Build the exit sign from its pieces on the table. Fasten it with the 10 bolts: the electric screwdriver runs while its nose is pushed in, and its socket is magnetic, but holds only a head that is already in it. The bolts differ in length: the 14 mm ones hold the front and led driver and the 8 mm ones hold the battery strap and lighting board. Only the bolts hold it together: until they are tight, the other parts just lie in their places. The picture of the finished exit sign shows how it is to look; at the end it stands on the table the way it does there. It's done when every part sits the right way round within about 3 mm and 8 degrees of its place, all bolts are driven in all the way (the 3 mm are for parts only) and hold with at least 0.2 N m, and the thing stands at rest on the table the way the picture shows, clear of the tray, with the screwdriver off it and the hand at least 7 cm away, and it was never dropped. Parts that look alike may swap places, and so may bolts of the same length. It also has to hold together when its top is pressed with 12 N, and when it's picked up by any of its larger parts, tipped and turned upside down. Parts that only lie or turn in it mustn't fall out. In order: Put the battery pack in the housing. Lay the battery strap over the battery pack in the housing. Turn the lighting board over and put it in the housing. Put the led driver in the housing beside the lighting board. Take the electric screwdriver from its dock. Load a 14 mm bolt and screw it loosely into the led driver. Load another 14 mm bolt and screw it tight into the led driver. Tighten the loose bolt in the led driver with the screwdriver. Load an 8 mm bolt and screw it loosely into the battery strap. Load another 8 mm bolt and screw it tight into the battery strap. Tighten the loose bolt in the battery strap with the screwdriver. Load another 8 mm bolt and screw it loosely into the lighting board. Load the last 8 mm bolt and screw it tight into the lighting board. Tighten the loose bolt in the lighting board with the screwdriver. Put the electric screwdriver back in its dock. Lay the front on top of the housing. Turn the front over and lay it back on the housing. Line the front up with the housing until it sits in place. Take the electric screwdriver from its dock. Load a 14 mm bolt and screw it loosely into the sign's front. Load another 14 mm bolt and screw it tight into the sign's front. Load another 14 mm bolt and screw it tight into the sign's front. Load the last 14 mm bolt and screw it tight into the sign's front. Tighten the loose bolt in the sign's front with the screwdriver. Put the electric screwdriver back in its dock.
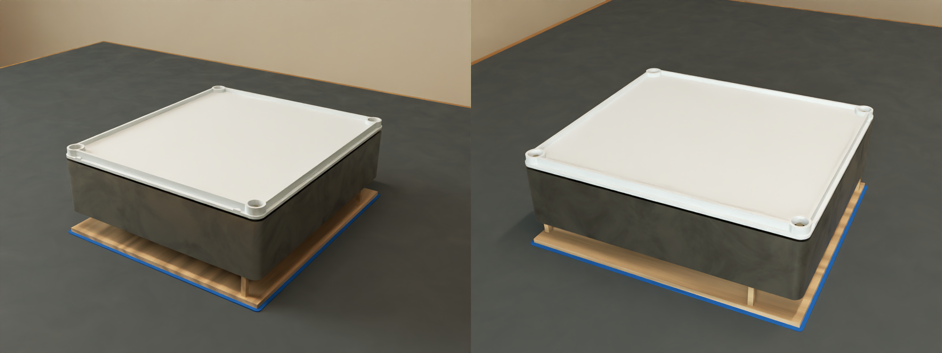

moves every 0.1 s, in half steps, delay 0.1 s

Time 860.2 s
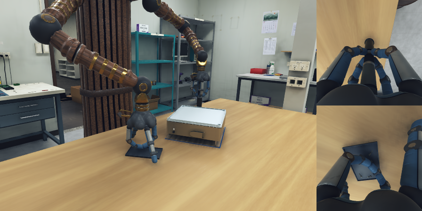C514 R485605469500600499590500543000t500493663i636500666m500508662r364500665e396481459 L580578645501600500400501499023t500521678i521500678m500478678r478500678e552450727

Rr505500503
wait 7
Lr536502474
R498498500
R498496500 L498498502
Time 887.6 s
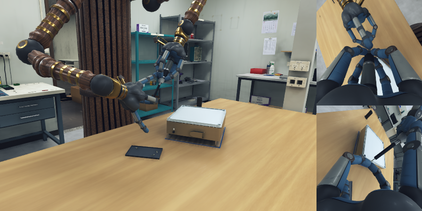C514 R495557490563538568576486437000t500493662i634500667m500507662r369500669e361502490 L507529503461582458416487552023t500520678i521500678m500478678r478500678e574385578

Lt499476485
Lt499476484
Lt499476484
Lt499476485
Lt499476485
Lt499476485
Lt499476484
Lt499476484
Lt499476485
Lt499476485
Lt499476485
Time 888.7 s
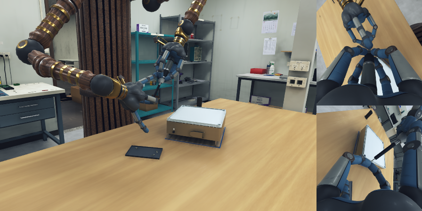C514 R495557490563538568576486437000t500493662i634500667m500507662r369500669e361502490 L507529503461582458416487552023t500520678i521500678m500478678r478500678e574385578

Lt499476484
Lt499476484
Lt499476485
Lt499476485
Lt499476485
Lt498476484
Lt498476484
Lt498476485
Lt498476485
Lt498476485
Lt498476484
Lt498476484i466501476
Lt498476485
Lt498476485
Lt498476485
Lt498476484
Lt498476484
Lt498476485
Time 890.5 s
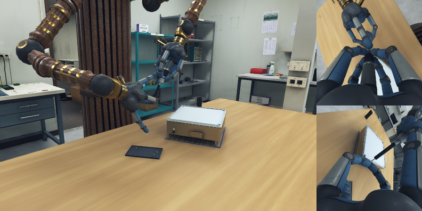C514 R495557490563538568576486437000t500493662i634500667m500507662r369500669e361502490 L507529503461582458416487552023t500520678i521500678m500478678r478500678e574385578

Lt498476485
Lt498476485
Lt498476484
Lt498476484
Lt498476485
Lt498476485
Lt498476485
Lt498476484
Lt498476484
Lt498476485
Lt498476485
Lt498476485
Lt498476484
Lt498476484i466502476
Lt498476485
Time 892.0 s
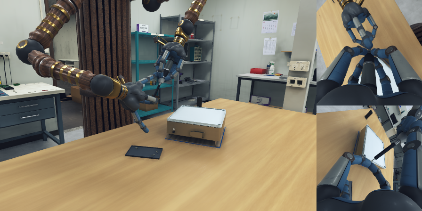C514 R495557490563538568576486437000t500493662i635500667m500507662r369500669e361502490 L507529503461582458416487552023t500520678i521500678m500478678r478500678e574385578

Lt498476485m500533478
Lt498476485
Lt498476484
Lt498476484
Lt498476484
Lt498476485r536499474
Lt498476485
Lt498476484
Lt498476484
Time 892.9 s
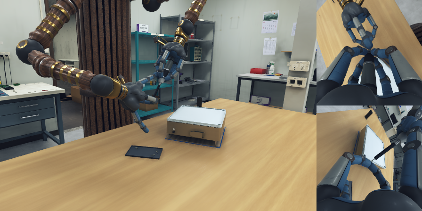C514 R495557490563538568576486437000t500493662i635500667m500507662r369500669e361502490 L507529503461582458416487552023t500520678i521500678m500478678r479500678e574385578

Lt498476484
Lt498476484
Lt498476484
Lt498476484
Lt498476484
Ri504500497 Lt498476484
R498500502496498497500t500500499i505500496m500499499r498500499 L503496508t498476484
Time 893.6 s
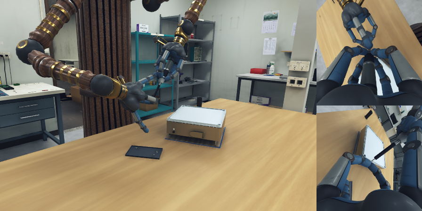C514 R495557490563538568576486437000t500493662i635500667m500507662r369500669e361502490 L507529503461582458416487552023t500520678i521500678m500478678r479500678e574385578

R496502501491492495500t500497500i505500496m500502500r492500495 L508498515t498476484
R496506501479484487500t500495501i505500496m500505501r488500491e510496483 L517502522t498476484
R496512499468476482500t500495501i505500496m500506501r488500490 L530508530t498476484
R494514499461470477500i505500496 L535508537t498476484
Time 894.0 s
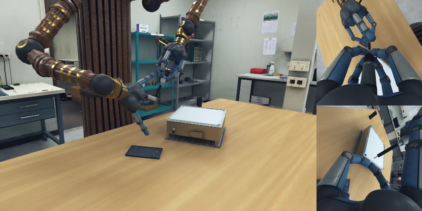C514 R494559489560541569580474446000t500490663i639500664m500510662r360500663e362502489 L510529507462582458416488553023t500520678i521500678m500478678r479500678e575385580

R492512497457468476500i505500495 L533508539t498476484
R492512497457468476500i504500496e511486477 L524506531t498476484
R492512497457466474500i504500496 L515502520t498476484i466501476
R490512497457464474500i503500497 L509500511t498476484
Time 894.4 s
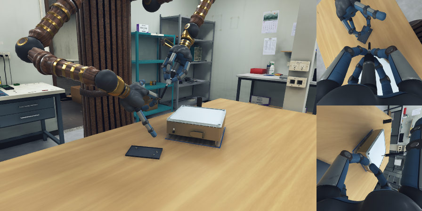C514 R492563488552553567581446480006t500488663i641500662m500513663r354500657e364500485 L517531513461582457416488552023t500520678i521500678m500478678r479500678e581387588

R490512497459464476500i503500497 Lt498476484
R492510497459464476500 Lt498476484
R492510497459462476500i503500497e503484480 Lt498476484
R490512497459462476500i506500494 Lt498476484
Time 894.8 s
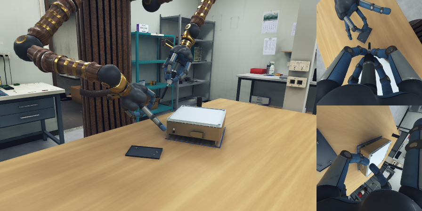C514 R490566487545564563568430522006t500488663i640500663m500513663r354500657e364498483 L517532514461582458416487553023t500520678i521500678m500478678r479500678e582388589

R492514497461462477500 Lt498476484
R492514497460460479500i507500494 Lt498476484
R492514497462458479500 Lt498476484
R492514497464456481500i503500497e507480479 Lt498476484
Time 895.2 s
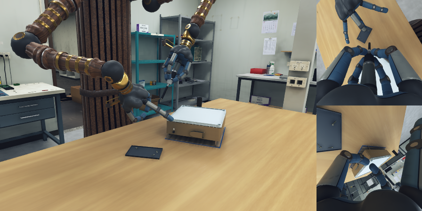C514 R488570485539574555542432560006t500488663i642500661m500513663r354500657e364495480 L517532514461582458416487552023t500520678i521500678m500478678r479500678e582387589

R490512497464456481500i502500498 Lt498476484
R490512497464454483500i502500498 Lt498476484
R490512497466454485500i505500496 Lt498476484
R492514499468452486500 Lt498476484
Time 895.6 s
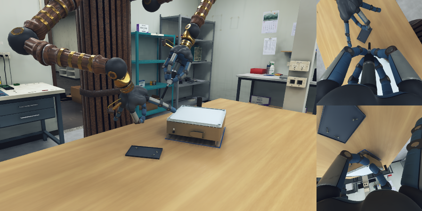C514 R486573483533582547507449586006t500488663i643500661m500513663r354500657e364491476 L517532514461582458416487552023t500520678i521500678m500478678r479500678e582388589

R492514499470450486500i502500498 Lt498476484
R492516499469450488500e518474468 Lt498477484
R491516495471448490500 Lt498477485r536500473
R492512497473446490500 Lt498477485
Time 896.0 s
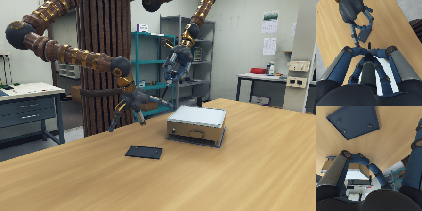C514 R484578482525589538467471590006t500488663i646500658m500513663r354500657e366486471 L517532514461582458416488552023t500520678i521500678m500478678r479500678e582388589

R492512499473446492500 Lt498476485
R492512497475446493500 Lt498476485
R492514497476446495500 Lt498476485
R493514495478444497500 Lt498476485
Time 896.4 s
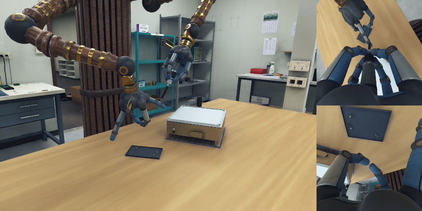C514 R482581480517594529431491571006t500488663i646500658m500513663r354500657e371480464 L517532514461582458416488552023t500520678i521500678m500478678r479500678e582387589

R492514497480444499500 Lt498476485
R493514495480444499500 Lt498476484
R492514497480444499500 Lt498476484
R492514497480444501500 Lt498476485
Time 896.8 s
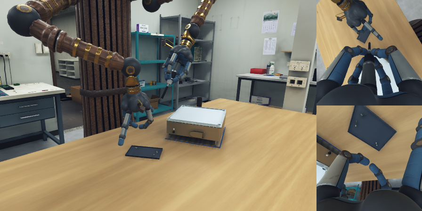C514 R480585478508598519406500535006t500488663i646500658m500513663r354500657e378474458 L518532514461582458416487552023t500520678i521500678m500478678r479500678e582387589

R492516497482444502500 Lt498476485
R492520497484446502500 Lt498476485
R492524499484450502500 Lt498476485
R492532501486458502500 Lt498476485
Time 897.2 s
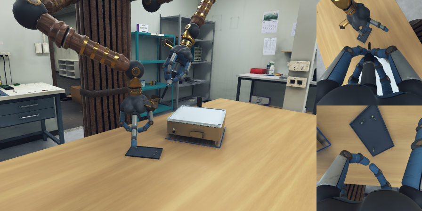C514 R478590477501600507400501493006t500488663i646500658m500513663r354500657e387468453 L517532514461582458416488552023t500520678i521500678m500478678r479500678e582387589

R494538501490470501500e541496493 Lt498476485
R496538499494484499500e539494493 Lt498476485
R498530502496494499500 Lt498476485
R499518504498498500500 Lt498476485
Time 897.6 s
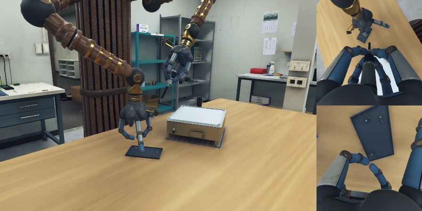C514 R477598476500600501404500473006t500488663i646500658m500513663r354500657e396466451 L518532514461582458416488552023t500520678i521500678m500478678r479500678e582387589

R499506504 L499496504t498476485
Lt498476485
Lt498476485
Lt498476485
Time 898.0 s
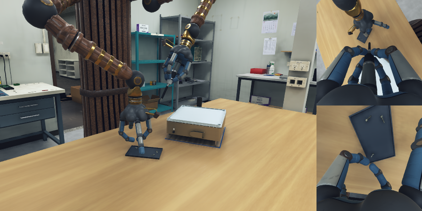C514 R477600476500600500404500473006t500488663i646500658m500513663r354500657e397467451 L517532514461582458416488552023t500520678i521500678m500478678r479500678e582387589

Lt498476485
Lt498476485
Lt498476485
Lt498476485
Lt498476485
Lt498476485m501533477
Lt498476485
R500498502 Lt498476485
Lt498476485
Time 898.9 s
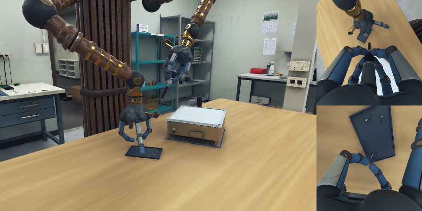C514 R477600476500600500404500473006t500488663i646500658m500513663r354500657e397467451 L517532514461582458416487552023t500520678i521500678m500478678r479500678e582387589

Lt498476485
Lt498476485
Lt498476485
Lt498476485
Lt498476485r536499473
Lt498476485
Lt498476485
Lt498477485
Lt498477485
Lt498476485
Lt498476485
Lt498476485
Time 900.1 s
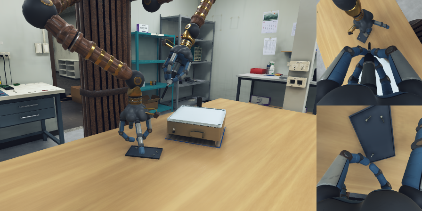C514 R477600476500600500404500473006t500488663i646500658m500513663r354500657e397467451 L517532514461582458416487552023t500520678i521500678m500478678r479500678e582387589

Lt498477485m500533477
Lt498477485
Lt498476485
Lt498476485
Lt498477485
Lt498477485
Lt498477485
Lt498476485
Lt498476485
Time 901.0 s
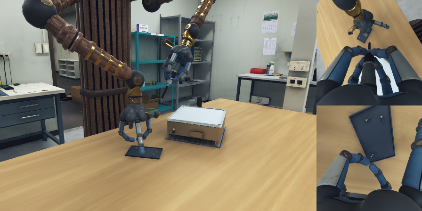C514 R477600476500600500404500473006t500488663i646500658m500513663r354500657e397467451 L517532514461582458416487552023t500520678i521500678m500478678r479500678e582387589

Lt498477485
Lt498477485
Lt498477485
Lt498476485
Lt498476485
Lt498477485
Lt498477485
Lt498477485
Lt498477485
Lt498477485
Lt498477485
Lt498477485
Lt498477485
Lt498477485
Lt498477485
Lt498477485
Lt498477485
Lt498477485
Lt498477485r536500473
Lt498477485
Lt498477485
Lt498477485
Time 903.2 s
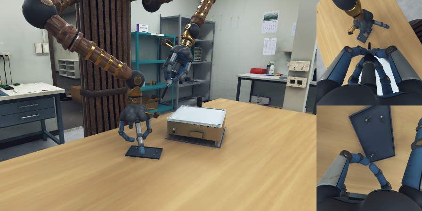C514 R477600476500600500404500473006t500488663i646500658m500513663r354500657e397467451 L517532514461582458416487552023t500521678i521500678m500478678r479500678e582387589

Lt498477485
Lt498477485
Lt498477485
Lt498477485
Lt498477485
Lt498477485
Lt498477485
Lt498477485
Lt498477485
Lt498477485
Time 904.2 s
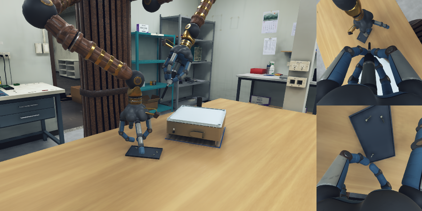C514 R477600476500600500404500473006t500488663i646500658m500513663r354500657e397467451 L517532514461582458416487552023t500521678i521500678m500478678r479500678e582387589

Lt498477485
Lt498477485
Lt498477485
Lt498477485
Lt498477485
Lt498477485
Lt498477485
Lt498477485
Lt498477485
Lt498477485
Lt498477485
Lt498477485
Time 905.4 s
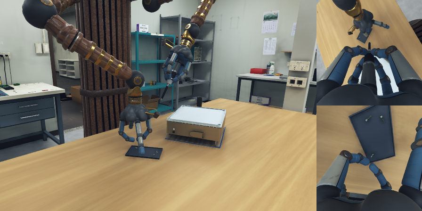C514 R477600476500600500404500473006t500488663i646500658m500513663r354500657e397467451 L517532514461582458416487552023t500521678i521500678m500478678r479500678e582387589

Lt498477485
Lt498477485
Lt498477485
Lt498477485
Lt498477485
Lt498477485
Lt498477485
Lt498477485
Lt498477485
Lt498477485
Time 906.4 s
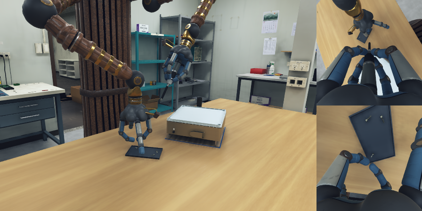C514 R477600476500600500404500473006t500488663i646500658m500513663r354500657e397467451 L517532514461582458416487552023t500521678i521500678m500478678r479500678e582387589

Lt498477485
Lt498477485
Lt498477485
Lt498477485
Lt498477485
Lt498477485
Lt498477485
Lt498477485
Lt498477485
Lt498477485
Lt498477485
Lt498477485r537499473
Lt498477485
Lt498477485
Lt498477485
Lt498477485
Lt498477485
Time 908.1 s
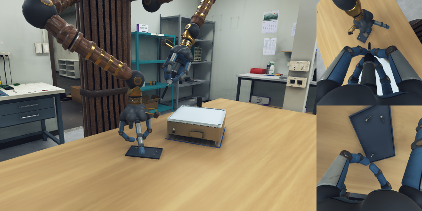C514 R477600476500600500404500473006t500488663i646500658m500513663r354500657e397467451 L517532514461582458416487552023t500521678i521500678m500478678r479500678e582387589

Lt498477485
Lt498477485
Lt498477485
Lt498477485
Lt498477485
Lt498477485
Lt498477485
Lt498477485
Lt498477485
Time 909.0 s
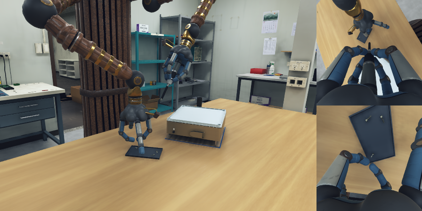C514 R477600476500600500404500473006t500488663i646500658m500513663r354500657e397467451 L517532514461582458416487552023t500521678i521500678m500478678r479500678e582387589

Lt498477485
Lt498477485
Lt498477485
Lt498477485
Lt498477485
Lt498477485
Lt498477485
Lt498477485
Lt498477485
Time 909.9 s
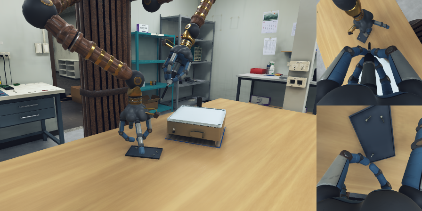C514 R477600476500600500404500473006t500488663i646500658m500513663r354500657e397467451 L517532514461582458416487552023t500521678i521500678m500478678r479500678e582387589

Lt498477485
Lt498477485
Lt498477485
Lt498477485
Lt498477485
Lt498477485
Lt498477485
Lt498477485
Lt498477485
Lt498477485
Lt498477485
